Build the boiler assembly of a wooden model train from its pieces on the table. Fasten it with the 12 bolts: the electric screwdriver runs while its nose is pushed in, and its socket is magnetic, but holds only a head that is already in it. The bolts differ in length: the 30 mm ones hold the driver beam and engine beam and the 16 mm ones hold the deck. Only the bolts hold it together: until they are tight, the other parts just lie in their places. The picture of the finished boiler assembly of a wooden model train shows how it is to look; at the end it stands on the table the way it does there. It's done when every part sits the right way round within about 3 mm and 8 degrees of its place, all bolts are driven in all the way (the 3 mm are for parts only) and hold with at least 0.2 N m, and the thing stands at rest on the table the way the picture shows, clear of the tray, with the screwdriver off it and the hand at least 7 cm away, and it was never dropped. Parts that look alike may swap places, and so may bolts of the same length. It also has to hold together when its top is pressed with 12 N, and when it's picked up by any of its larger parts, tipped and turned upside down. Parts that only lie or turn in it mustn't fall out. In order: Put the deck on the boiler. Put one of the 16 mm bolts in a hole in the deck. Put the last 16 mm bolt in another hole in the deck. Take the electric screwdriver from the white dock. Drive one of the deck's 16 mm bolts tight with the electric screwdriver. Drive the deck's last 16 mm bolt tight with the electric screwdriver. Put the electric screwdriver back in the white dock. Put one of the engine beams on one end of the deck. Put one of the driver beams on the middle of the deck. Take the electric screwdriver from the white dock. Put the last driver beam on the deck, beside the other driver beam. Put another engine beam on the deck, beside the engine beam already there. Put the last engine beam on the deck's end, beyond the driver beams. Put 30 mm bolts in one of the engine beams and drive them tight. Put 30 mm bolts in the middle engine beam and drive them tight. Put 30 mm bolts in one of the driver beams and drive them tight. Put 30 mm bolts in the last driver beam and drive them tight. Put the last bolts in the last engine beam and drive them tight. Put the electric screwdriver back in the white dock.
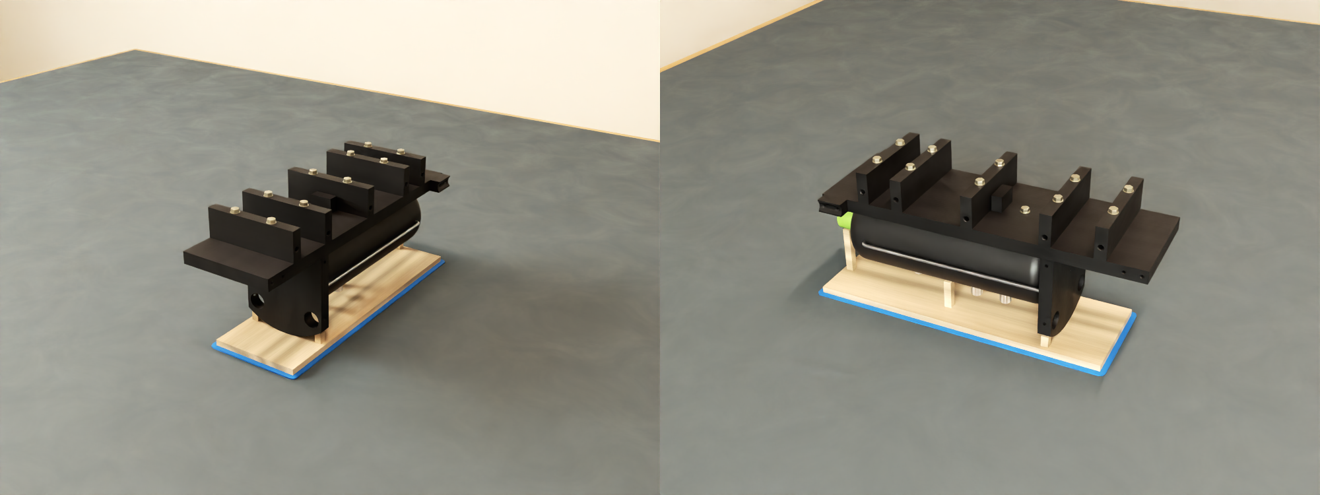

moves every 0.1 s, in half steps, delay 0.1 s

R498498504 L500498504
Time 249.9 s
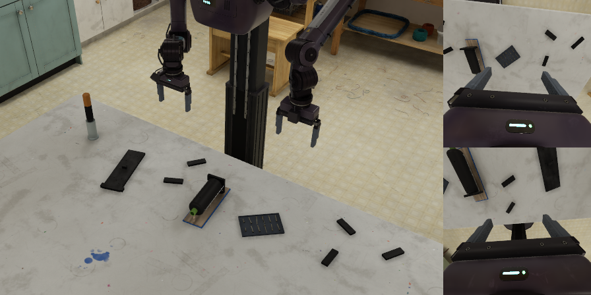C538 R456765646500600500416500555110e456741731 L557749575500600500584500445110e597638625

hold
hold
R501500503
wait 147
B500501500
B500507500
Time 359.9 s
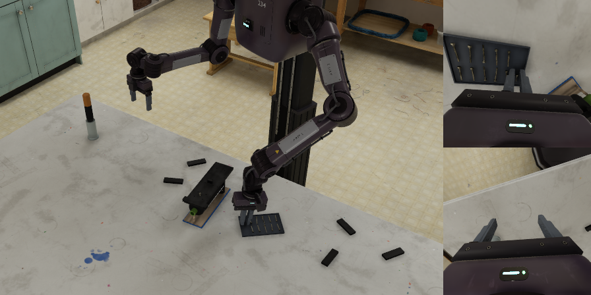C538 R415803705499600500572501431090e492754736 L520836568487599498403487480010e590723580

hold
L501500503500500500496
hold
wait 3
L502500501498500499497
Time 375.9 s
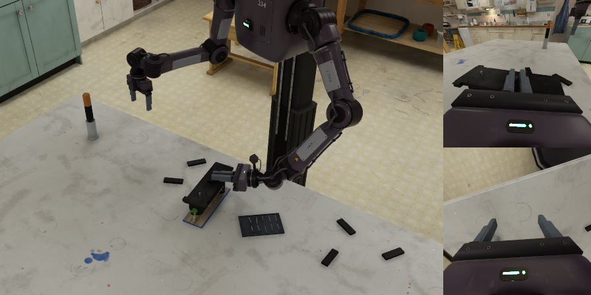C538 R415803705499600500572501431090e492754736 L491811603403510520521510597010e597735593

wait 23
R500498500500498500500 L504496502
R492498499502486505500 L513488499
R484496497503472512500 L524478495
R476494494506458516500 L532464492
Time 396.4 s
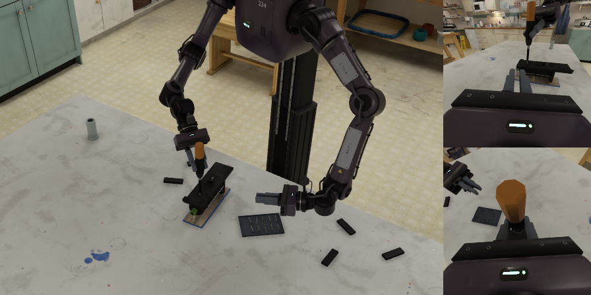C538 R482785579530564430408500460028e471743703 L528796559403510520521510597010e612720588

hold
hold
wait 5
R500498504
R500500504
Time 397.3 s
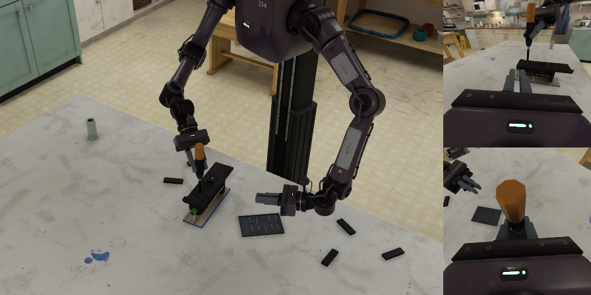C538 R482786579530564430408500460028e471743703 L528796559403510520521510597010e612720588

hold
R501500503
R501500503
R500502504
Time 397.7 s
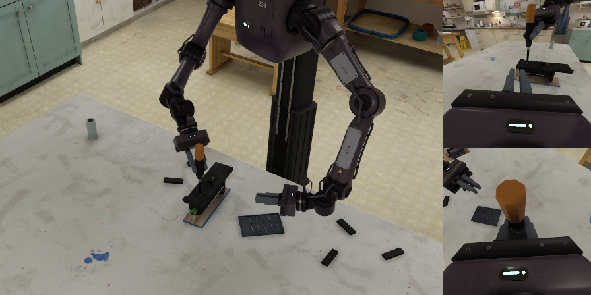C538 R482786579530564430408499460028e471743703 L528796559403510520521510597010e612720588

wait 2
R500504504
hold
R500504504
R500504504501500498500
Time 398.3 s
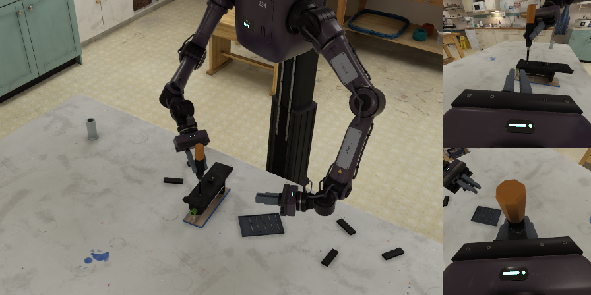C538 R482786579531564429408499460028e471743703 L528796559403510520521510597010e611720588

R500506504
R500506504
hold
R500506504
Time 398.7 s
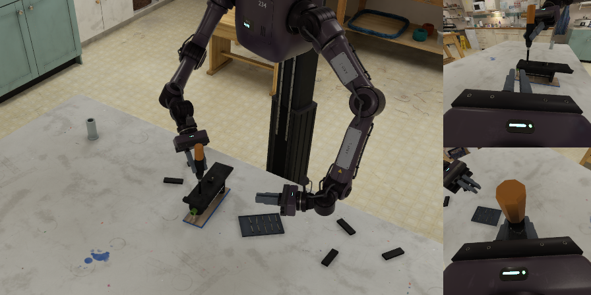C538 R482786579531564429408500460028e471743703 L528796559403510520521510597010e611720588

hold
R502508505
hold
hold
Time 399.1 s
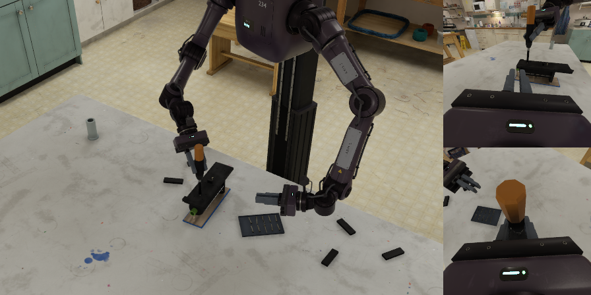C538 R482787579531564429408500460028e471743704 L528796559403510520521510597010e611720588

R500506504
R500508504
R502510505
R501510507
R501510507
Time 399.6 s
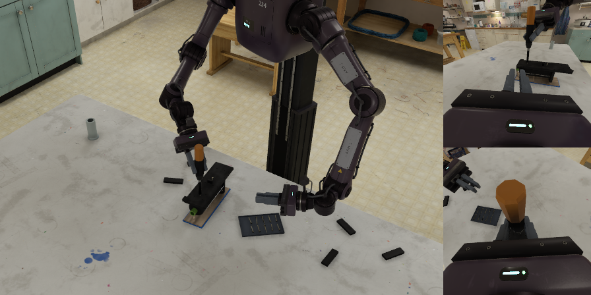C538 R482787579531563429408500460028e471743704 L528796559403510520521510597010e611720588

hold
R500510504
hold
R501510507
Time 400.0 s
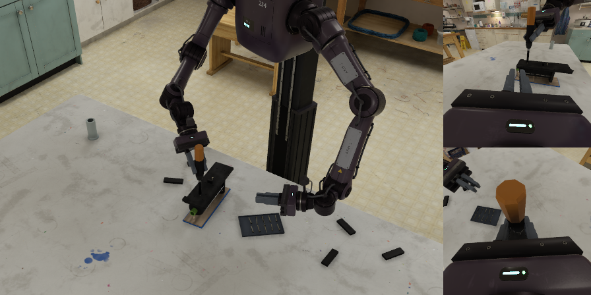C538 R482788579531563429408500460028e471743704 L528796559403510520521510597010e611721588

hold
hold
hold
hold
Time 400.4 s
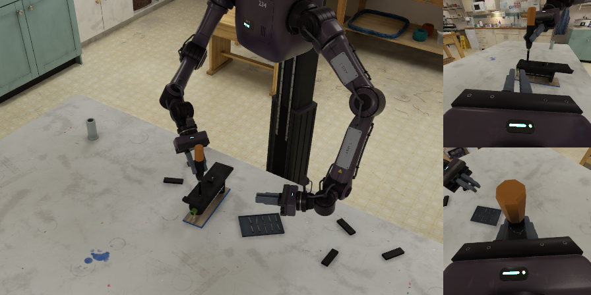C538 R482788579531563429408500460028e471743704 L528796559403510520521510597010e611721588

hold
R500510504
hold
hold
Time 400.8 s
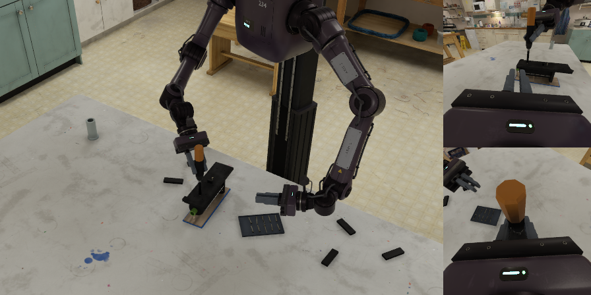C538 R482788579531563429408500460028e471743704 L528796559403510520521510597010e611720588

R501510507
hold
hold
hold
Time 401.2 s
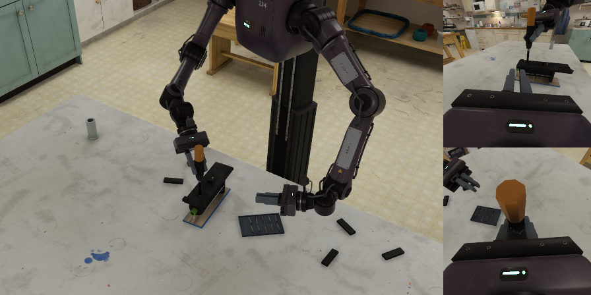C538 R482788579531563429408500460028e471743704 L528796559403510520521510597010e611720588

hold
hold
R500510504
hold
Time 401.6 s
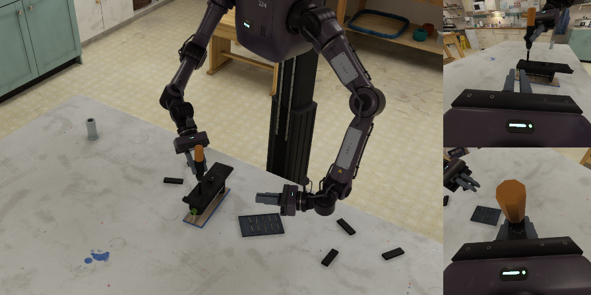C538 R482788579531563429408500460028e471743704 L528796559403510520521510597010e611720588

R501510507
hold
hold
R500510504
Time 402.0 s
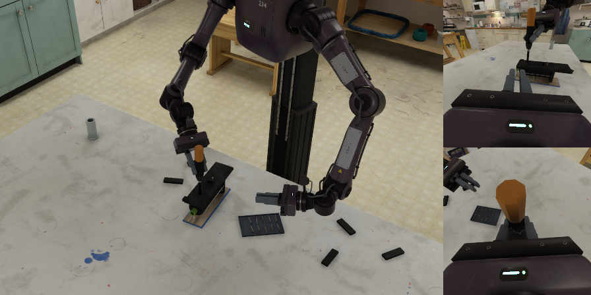C538 R482788579531563429408500460028e471743704 L528796559403510520521510597010e611720588

hold
hold
R501510507
hold
